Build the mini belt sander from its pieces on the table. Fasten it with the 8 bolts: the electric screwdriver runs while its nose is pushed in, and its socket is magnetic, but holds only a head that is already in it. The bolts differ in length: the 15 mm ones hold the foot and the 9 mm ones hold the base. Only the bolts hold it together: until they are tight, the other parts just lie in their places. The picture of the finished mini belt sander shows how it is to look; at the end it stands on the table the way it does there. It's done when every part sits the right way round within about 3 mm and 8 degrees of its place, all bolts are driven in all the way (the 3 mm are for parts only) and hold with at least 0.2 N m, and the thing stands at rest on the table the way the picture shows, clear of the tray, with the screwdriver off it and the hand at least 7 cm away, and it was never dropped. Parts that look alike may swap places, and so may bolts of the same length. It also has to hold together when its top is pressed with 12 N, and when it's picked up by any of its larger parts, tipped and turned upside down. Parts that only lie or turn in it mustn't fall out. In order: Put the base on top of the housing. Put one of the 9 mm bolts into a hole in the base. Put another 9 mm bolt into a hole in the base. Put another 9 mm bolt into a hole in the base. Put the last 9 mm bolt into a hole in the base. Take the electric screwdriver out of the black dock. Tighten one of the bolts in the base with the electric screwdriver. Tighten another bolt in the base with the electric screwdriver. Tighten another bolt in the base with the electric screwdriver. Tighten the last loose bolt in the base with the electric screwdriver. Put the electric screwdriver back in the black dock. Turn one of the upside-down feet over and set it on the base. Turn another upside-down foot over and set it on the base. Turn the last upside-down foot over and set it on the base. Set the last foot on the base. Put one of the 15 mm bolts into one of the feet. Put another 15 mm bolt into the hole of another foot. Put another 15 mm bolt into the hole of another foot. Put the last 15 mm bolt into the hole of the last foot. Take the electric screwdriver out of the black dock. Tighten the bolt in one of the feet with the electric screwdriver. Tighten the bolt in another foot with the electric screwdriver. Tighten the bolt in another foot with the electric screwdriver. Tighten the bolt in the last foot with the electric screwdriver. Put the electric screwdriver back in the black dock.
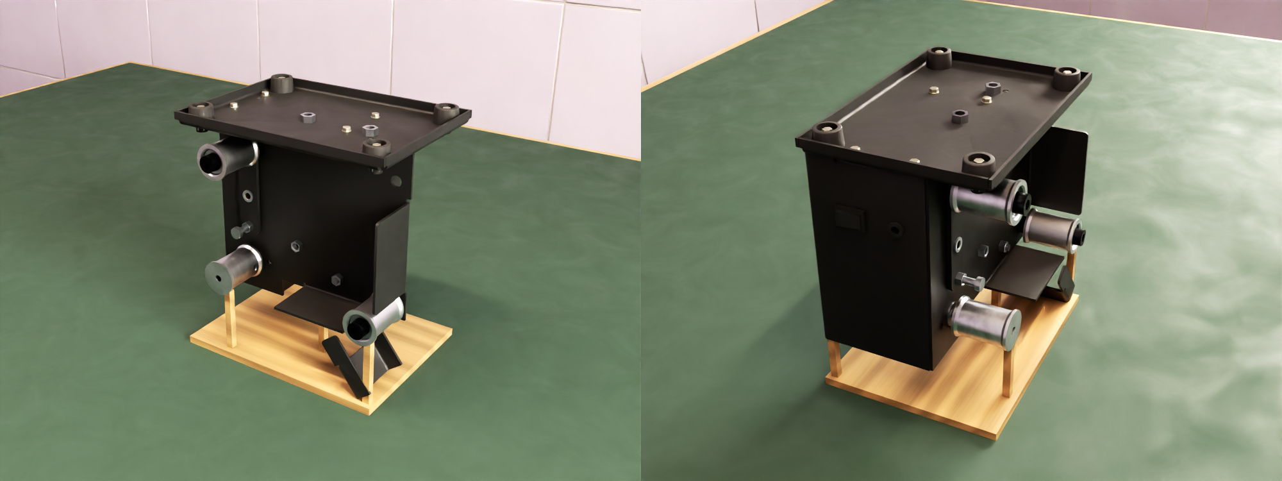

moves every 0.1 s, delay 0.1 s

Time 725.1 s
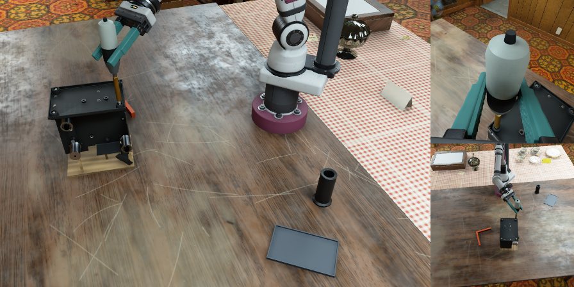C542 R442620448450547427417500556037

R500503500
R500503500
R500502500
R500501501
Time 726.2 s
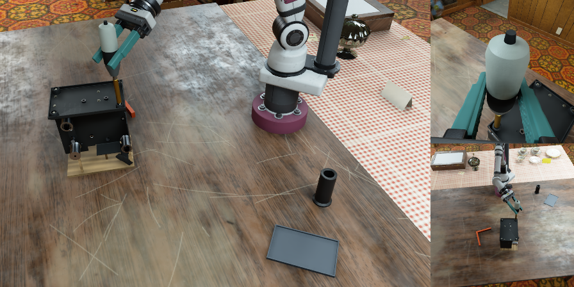C542 R442622448450546427417500556037

hold
hold
hold
hold
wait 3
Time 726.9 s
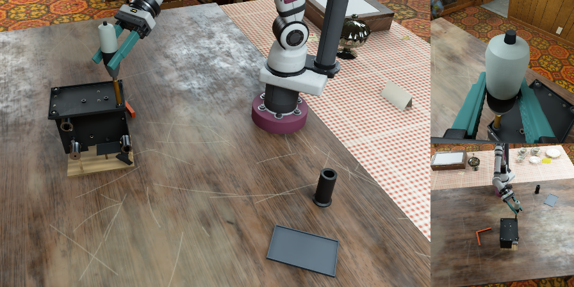C542 R442622448450546427417500556037

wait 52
R499502500
R499504500
R499504500
R500505499
hold
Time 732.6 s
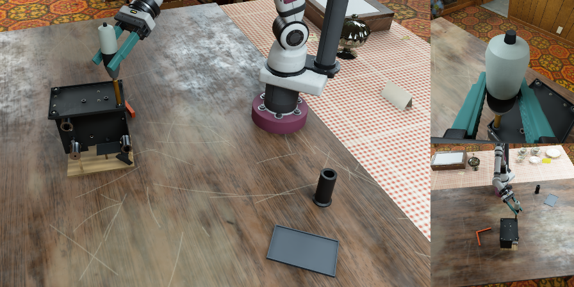C542 R442623448450547427417501556037

hold
R499504500
hold
R500504500
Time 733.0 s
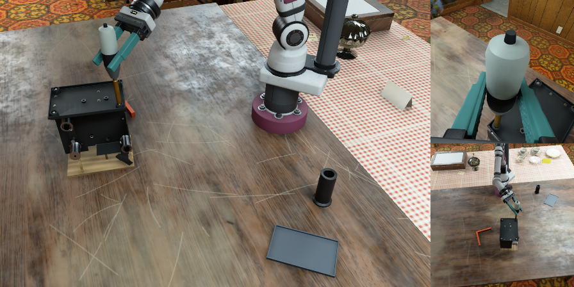C542 R442623448450547427417500557037

hold
hold
hold
R499503499
